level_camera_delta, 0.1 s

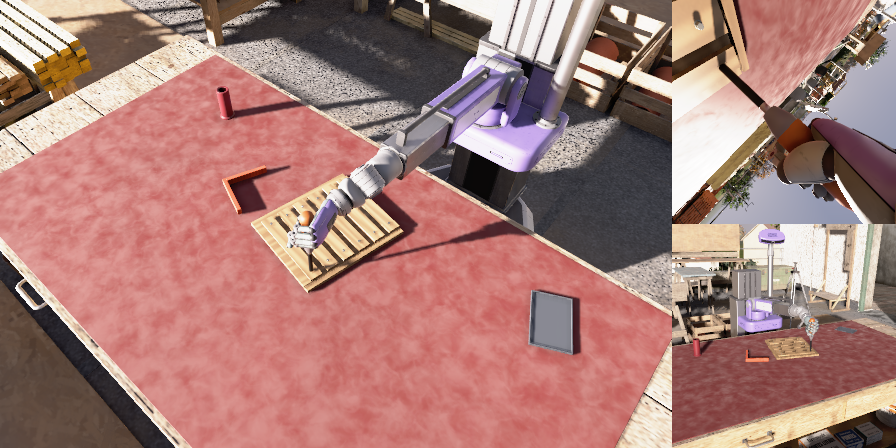R -127 932 731, -99 12 0, 3 23 -97, 0, tips 36 65 101, 19 31 73, 6 29 74, -8 26 68, -20 28 67. Base. Camera 1092, 0 77 63, 100 0 0

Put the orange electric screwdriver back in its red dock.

R504500498502500502500t499503498i500499492m500499497r500500492l502500484 B500500500
